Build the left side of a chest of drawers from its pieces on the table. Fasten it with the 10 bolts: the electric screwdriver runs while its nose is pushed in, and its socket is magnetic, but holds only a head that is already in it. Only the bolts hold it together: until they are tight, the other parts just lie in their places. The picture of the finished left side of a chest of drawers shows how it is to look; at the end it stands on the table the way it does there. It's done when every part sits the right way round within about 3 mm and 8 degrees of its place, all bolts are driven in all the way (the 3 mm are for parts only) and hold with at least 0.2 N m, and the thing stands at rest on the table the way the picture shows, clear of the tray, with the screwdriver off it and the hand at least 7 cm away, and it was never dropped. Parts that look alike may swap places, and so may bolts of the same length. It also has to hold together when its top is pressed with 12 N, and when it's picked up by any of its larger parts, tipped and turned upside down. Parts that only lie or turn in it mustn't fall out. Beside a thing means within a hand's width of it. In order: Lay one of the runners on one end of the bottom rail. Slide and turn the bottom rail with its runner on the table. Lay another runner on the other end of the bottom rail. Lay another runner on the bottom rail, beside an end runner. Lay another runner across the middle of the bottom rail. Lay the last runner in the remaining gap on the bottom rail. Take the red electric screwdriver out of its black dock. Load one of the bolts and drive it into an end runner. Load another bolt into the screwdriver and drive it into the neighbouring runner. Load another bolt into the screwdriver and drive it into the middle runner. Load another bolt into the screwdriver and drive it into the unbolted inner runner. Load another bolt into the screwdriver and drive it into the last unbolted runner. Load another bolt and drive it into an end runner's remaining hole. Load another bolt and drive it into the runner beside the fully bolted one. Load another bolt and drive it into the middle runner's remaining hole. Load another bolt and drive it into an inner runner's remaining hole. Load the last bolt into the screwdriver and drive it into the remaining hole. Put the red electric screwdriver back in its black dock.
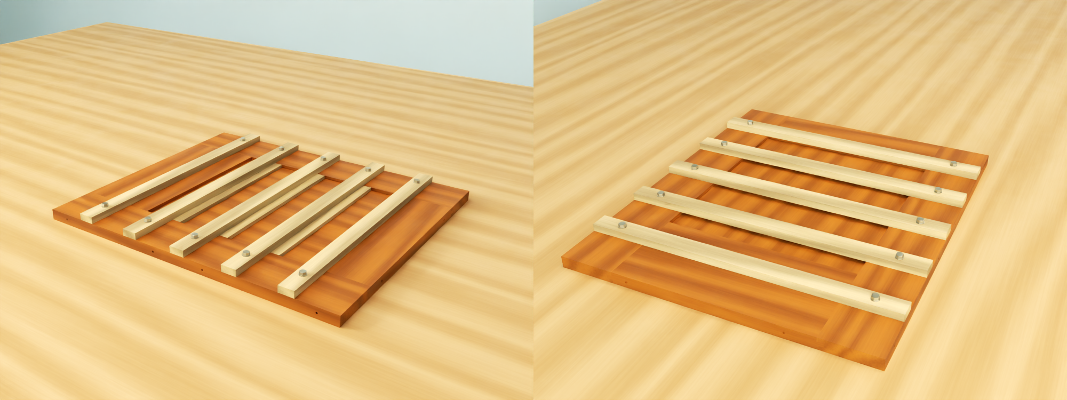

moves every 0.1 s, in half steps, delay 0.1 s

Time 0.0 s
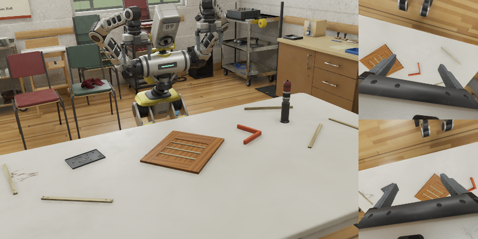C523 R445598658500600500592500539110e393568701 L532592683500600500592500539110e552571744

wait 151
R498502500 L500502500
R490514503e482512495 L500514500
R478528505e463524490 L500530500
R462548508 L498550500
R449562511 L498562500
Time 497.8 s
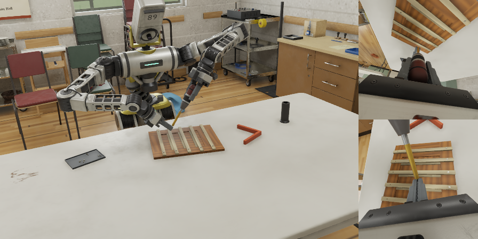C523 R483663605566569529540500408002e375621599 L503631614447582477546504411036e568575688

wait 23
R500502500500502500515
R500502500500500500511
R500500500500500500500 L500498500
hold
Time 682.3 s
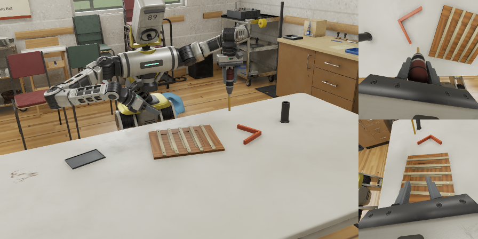C523 R468642607574559532540500408040e358622609 L557622639500600500401500485036e575582708

L602486502
L602484502e500500504
L604486502
L604486504
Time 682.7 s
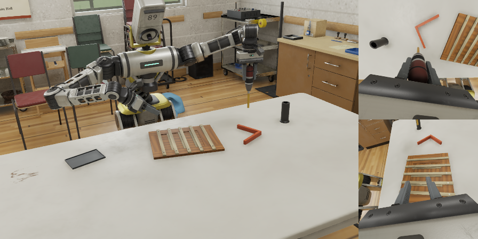C523 R468642607574559532540500408040e358622609 L583620640500600500401500485036e576583709

L602488504
L600486504
L597486508
L587490517
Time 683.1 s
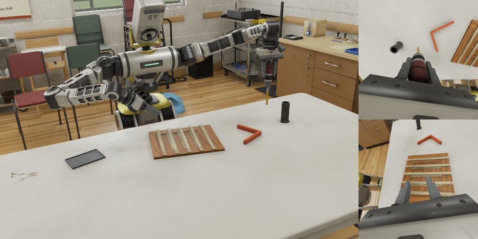C523 R468642607574559532540500408040e358622609 L602618642500600500401500485036e575583705

L574496528
L562500538e498496498
L553500543
L542498538
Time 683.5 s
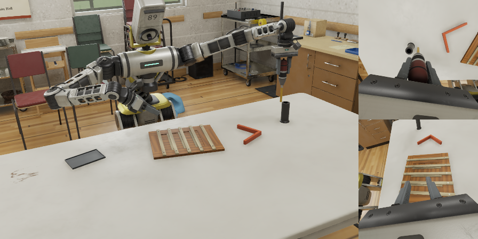C523 R468642607574559532540500408040e358622609 L618618649500600500401500485036e575583704

L532500532
L519502521
L509500510
hold
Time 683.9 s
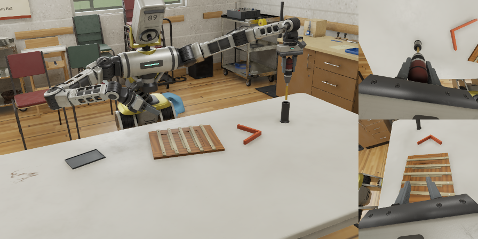C523 R468642607574559532540500408040e358622609 L624619655500600500401500485036e575584705

hold
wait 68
L500500500
L500516500
L498534500
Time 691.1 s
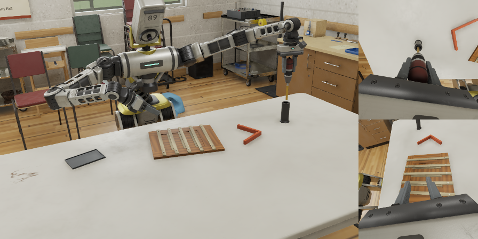C523 R468642607574559532540500408040e358622609 L624620655501600500401501485036e576584705

L498550500
L500558500
L500564500
L498564502
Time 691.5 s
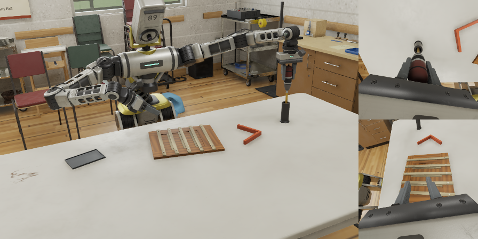C523 R468642607574559532540500408040e358622609 L624631655501600500401501485036e577590709

L498554502
L500542500
L500528500
L500518500
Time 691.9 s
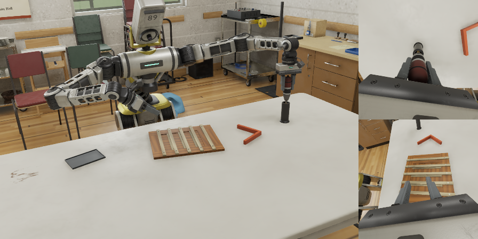C523 R468642607574559532540500408040e358622609 L624643655501600500401501485036e578593711

L498514500
L498512500
L500506498
hold
